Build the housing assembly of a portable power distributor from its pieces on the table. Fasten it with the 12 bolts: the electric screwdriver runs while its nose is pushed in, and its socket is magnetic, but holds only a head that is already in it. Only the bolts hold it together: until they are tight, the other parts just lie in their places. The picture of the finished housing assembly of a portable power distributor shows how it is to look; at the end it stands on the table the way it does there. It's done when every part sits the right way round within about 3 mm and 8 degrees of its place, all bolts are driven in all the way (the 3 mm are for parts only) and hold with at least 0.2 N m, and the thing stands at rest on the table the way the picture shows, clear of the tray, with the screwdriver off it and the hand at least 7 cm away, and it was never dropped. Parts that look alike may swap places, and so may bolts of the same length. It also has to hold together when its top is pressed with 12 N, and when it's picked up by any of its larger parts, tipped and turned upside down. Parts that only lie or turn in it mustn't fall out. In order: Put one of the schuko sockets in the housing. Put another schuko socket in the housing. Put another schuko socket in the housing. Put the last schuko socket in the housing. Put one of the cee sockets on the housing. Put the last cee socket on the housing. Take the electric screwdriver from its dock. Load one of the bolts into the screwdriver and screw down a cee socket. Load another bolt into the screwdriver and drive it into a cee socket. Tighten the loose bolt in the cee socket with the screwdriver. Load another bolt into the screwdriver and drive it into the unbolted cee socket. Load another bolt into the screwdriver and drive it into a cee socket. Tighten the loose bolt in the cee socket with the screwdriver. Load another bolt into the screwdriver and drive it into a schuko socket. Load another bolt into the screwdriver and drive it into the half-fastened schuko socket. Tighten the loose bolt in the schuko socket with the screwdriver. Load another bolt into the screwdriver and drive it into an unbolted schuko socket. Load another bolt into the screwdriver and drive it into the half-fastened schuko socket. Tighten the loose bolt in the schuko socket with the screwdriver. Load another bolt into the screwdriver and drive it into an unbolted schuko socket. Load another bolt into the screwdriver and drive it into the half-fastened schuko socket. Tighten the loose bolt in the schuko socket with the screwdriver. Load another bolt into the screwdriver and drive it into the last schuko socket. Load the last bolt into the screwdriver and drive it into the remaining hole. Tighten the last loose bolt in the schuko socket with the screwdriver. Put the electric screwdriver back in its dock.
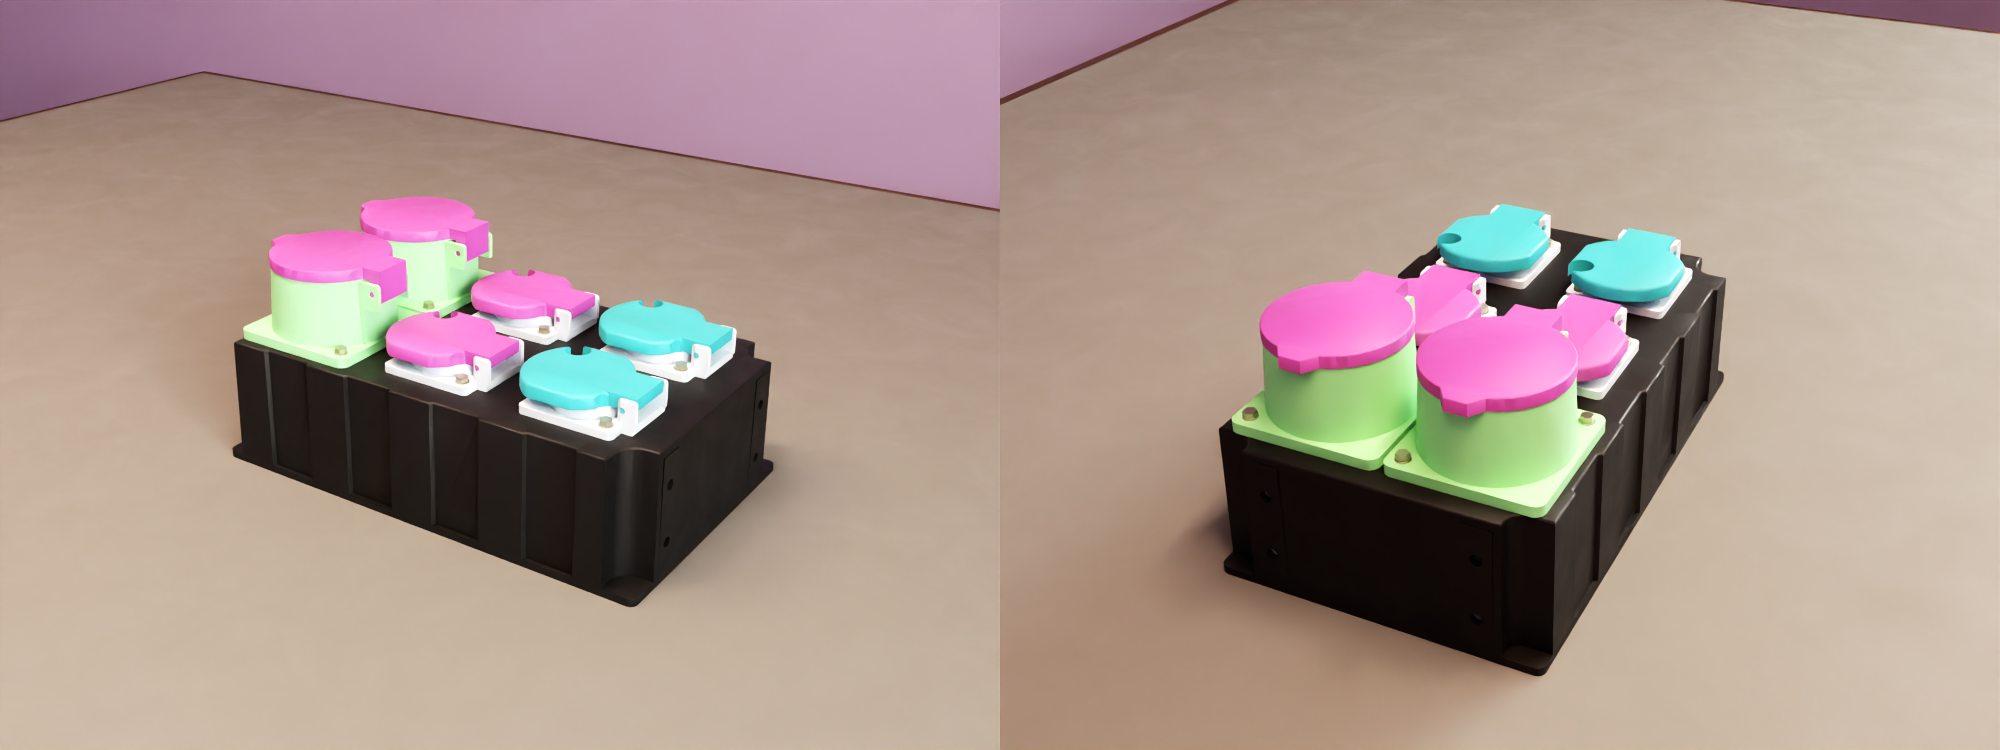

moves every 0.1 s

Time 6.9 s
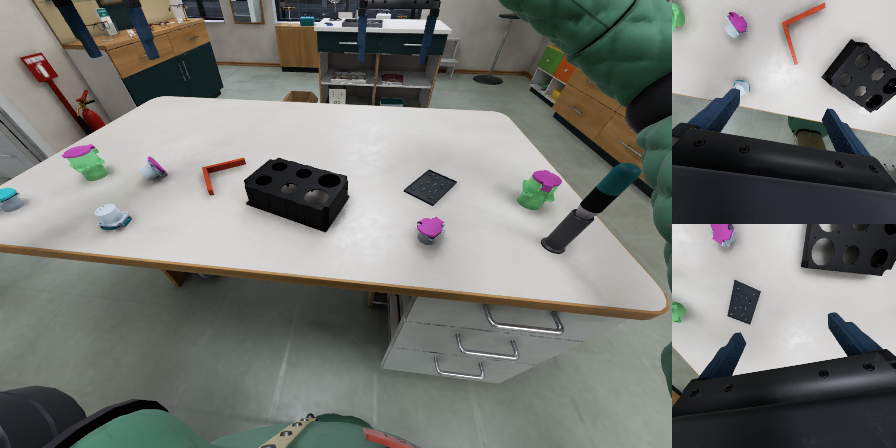C545 R524534396500600500401500511110e623533340 L394531388500600500599500489110e320530303

R501499499 L501498499
hold
hold
R501498498
L501498498
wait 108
R504499498 L505500498500500500462
R513499497e509493493 L515504495500501500500
R522499496e519483485 L528508492500502500500
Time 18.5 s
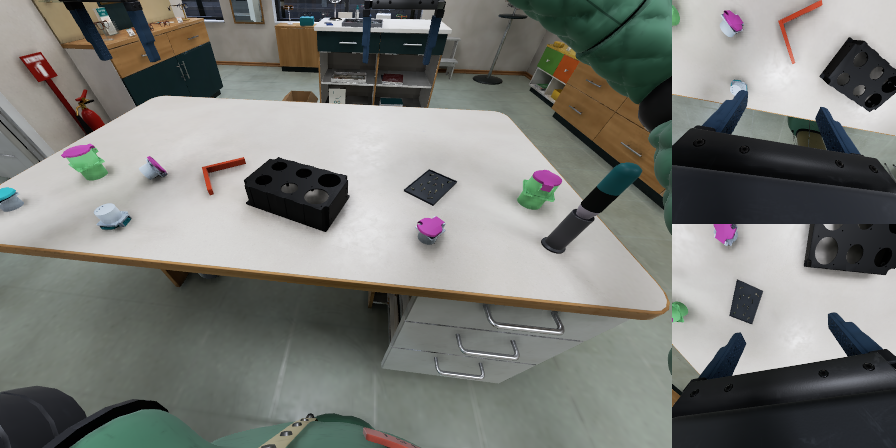C546 R527534395501600500401501511110e626531338 L398532387500600500599500488080e321530303

R528497495e523477480 L539511489500504500500
R529498495e523475478 L545514487500506500500
R525499496e518478481 L546517486500506500500
R519498497e513482485 L548517486500507500500
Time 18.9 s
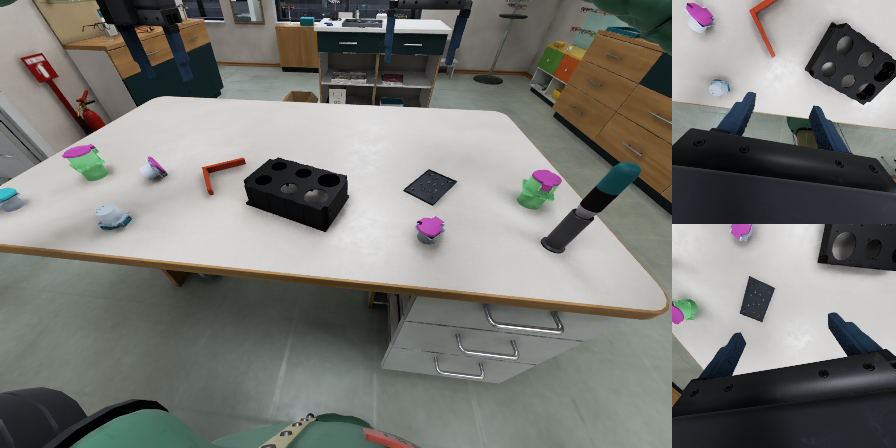C545 R537534394500600500401500511110e636520328 L417539383500600500598500480072e324530310

R513498497e508488490 L548517487500507500500
R510499498e504493494 L549517486500508500500
L550517485500508500500
L549516485500507499500
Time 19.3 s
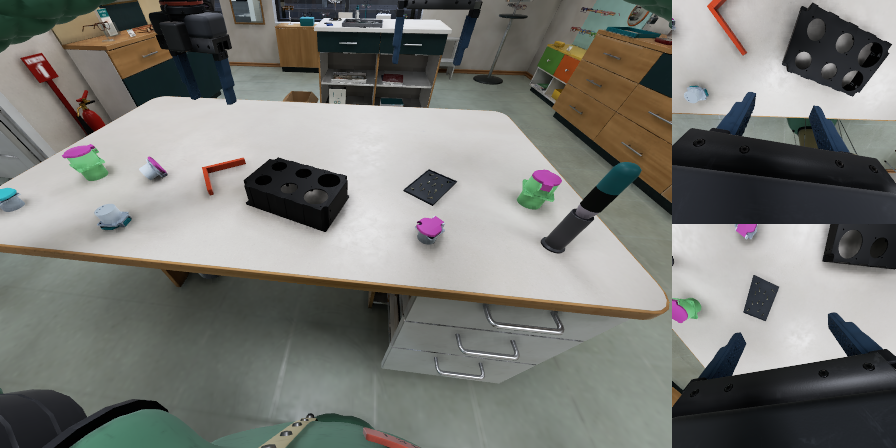C545 R541534394500600500401500511110e639515324 L435546378499600500595501470072e331528319

L548516486500507499500e523498527
L548517486500508499500
L549517485500508500500
L548516486500507500500
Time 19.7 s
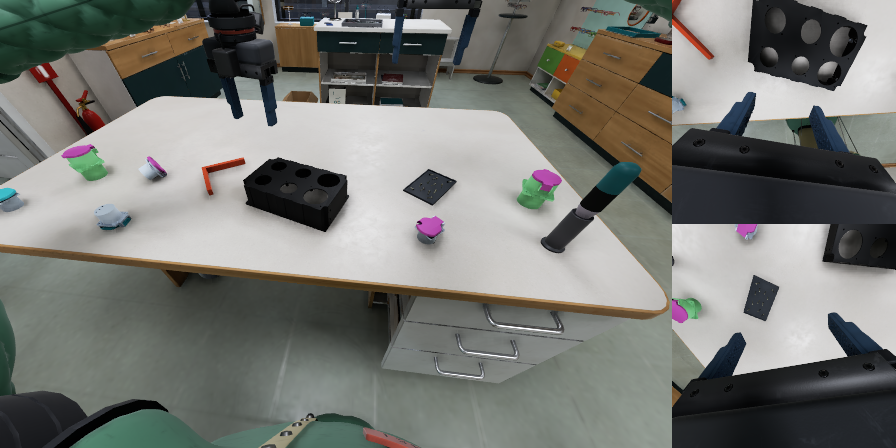C545 R540534394500600500401501511110e639515324 L458555371499600500591501458072e340527330

L549516486500507500500e532499531
L549517486500507499500
L550517485500508499500
L549517485500508500500
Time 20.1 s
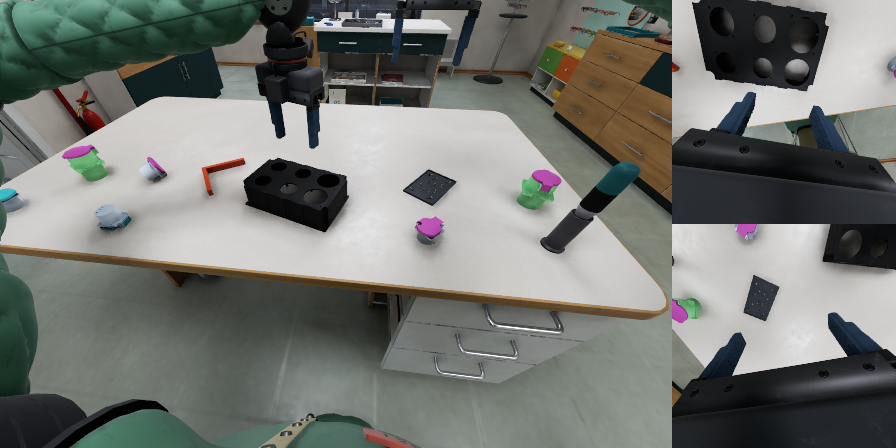C545 R540535394500600500401501511110e639515324 L478563366500600500586500448072e354527342

L549517486501507500500e541502529
L549517485501507499500
L548516485500507499500
L548515485500508500500e546505526
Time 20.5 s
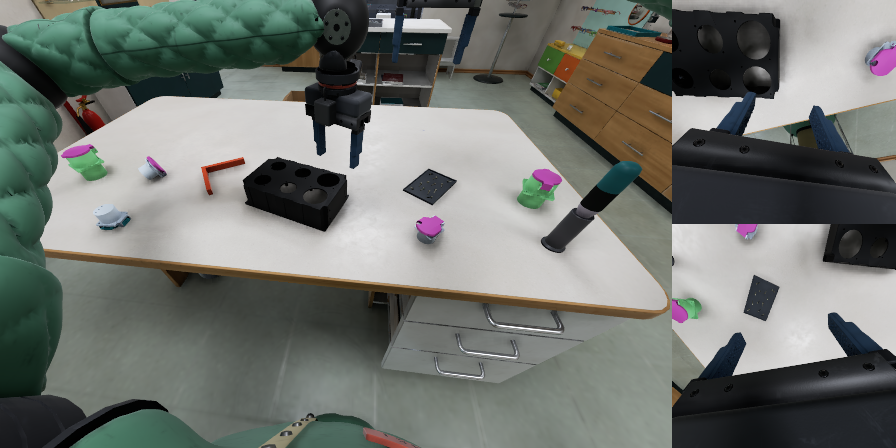C546 R540534393500600500401500511110e638515324 L499570360500600500580500440072e371527354

L548516486500508500500
L548517486500507500500
L548517486500507499500e549509521
L548517486500508499500
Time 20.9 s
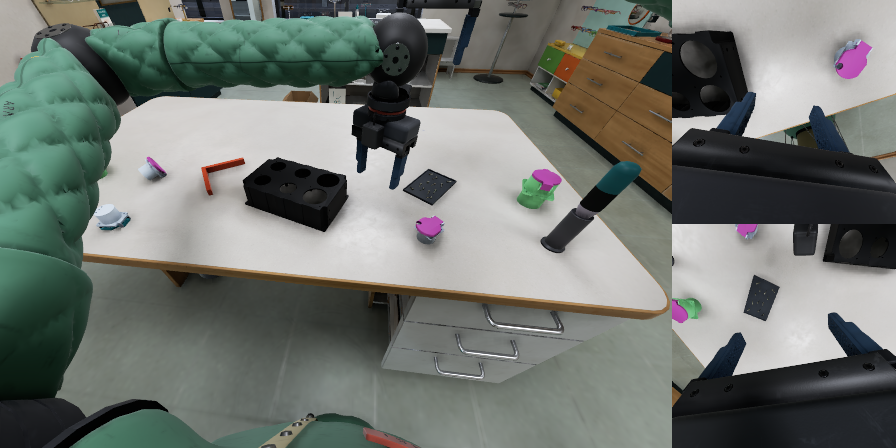C546 R540535393500600500401500511110e638516323 L519578354500600500573500431072e392529363

L547517485500508499500
L547518485500507499500
L547517486501507499500e550510512
L543518487501507500500
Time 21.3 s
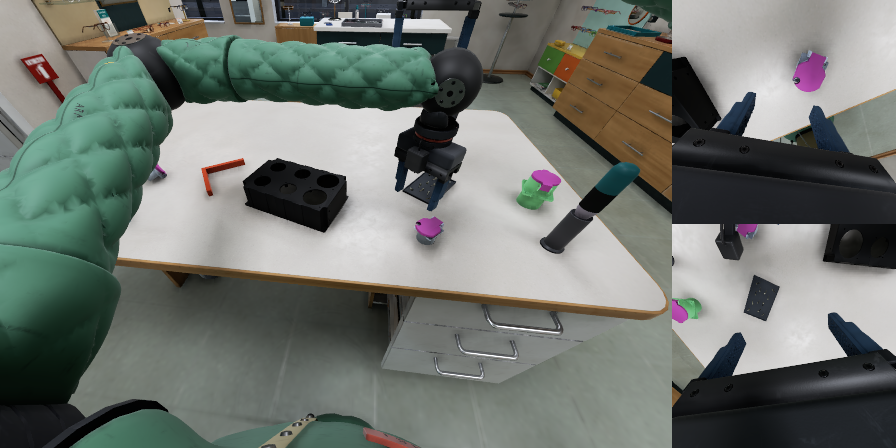C546 R540535393500600500401500511110e638516323 L539587348500600501565501424072e413532369

L535521489500507500500
L526524492500506499500
L514523496500504499500
L505520498500503499500
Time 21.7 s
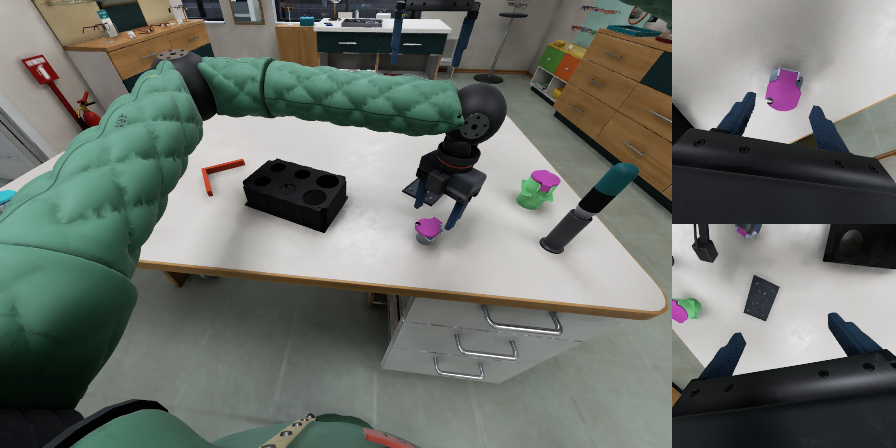C546 R540535393500600500401500511110e638516324 L549597346500600500559500419072e426538372

L500514499
L499508499
hold
hold
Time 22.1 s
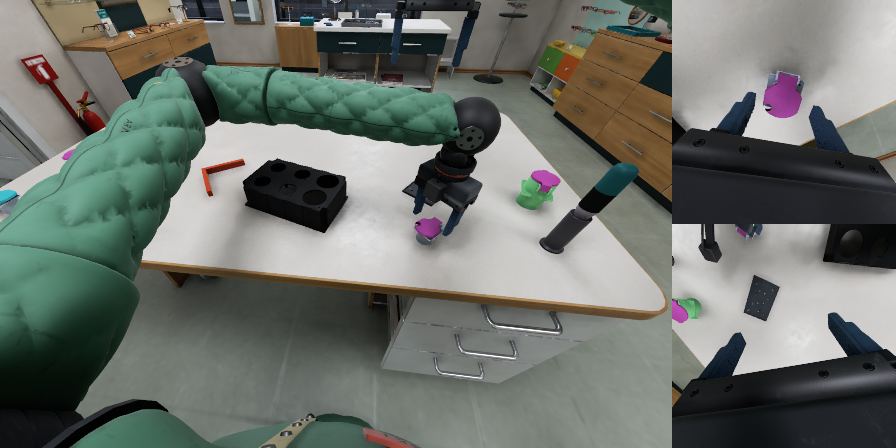C546 R540535393500600500401500511110e638516323 L549600346500600500558500418072e426541372

hold
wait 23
L499499499
L498503499
L498508499e500505500
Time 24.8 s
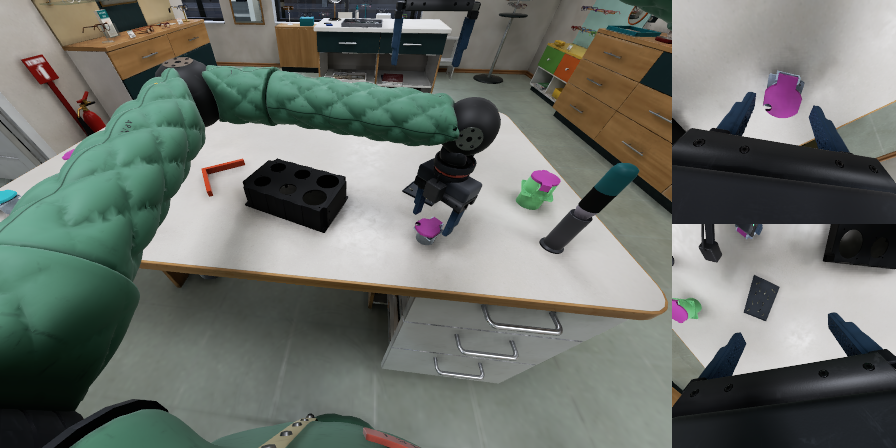C546 R540535393500600500401500511110e638516324 L549601346500600500558500418072e426541372

L498510500
L498510500
L499509500
L499507499
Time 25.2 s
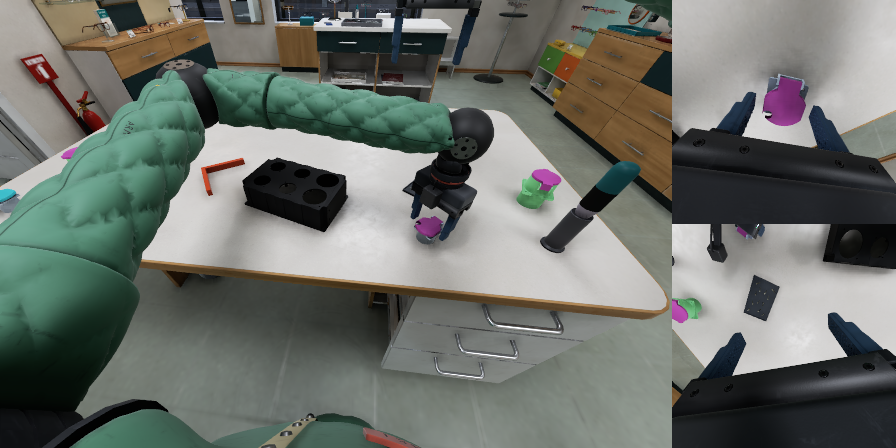C546 R540534393500600500401500511110e638515324 L548605346500600500558500418072e426542372

L500503499
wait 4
L499498499
hold
hold
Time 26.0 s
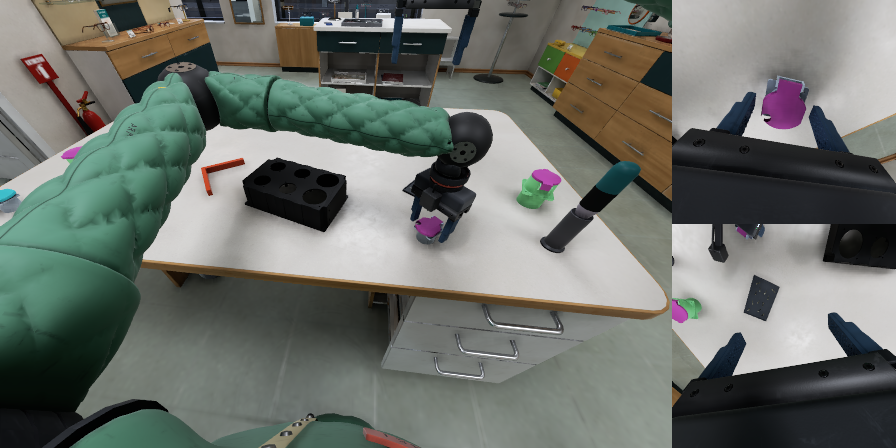C546 R540534393500600500401500511110e638515324 L548606346500600500558500418072e426543372

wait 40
L499499499500499500460
L499499499500499500460
L499498499501500500460
L499498499501500500460
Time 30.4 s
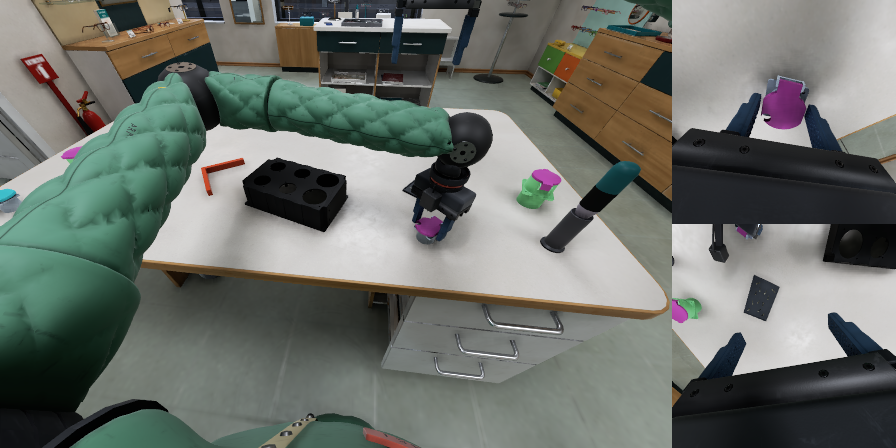C546 R540534393500600500401500511110e638515323 L548606346500600500559500419060e426542372

L499499499500500500490
L499499499500500500490
L499498499500500500490
L498490500500499500500
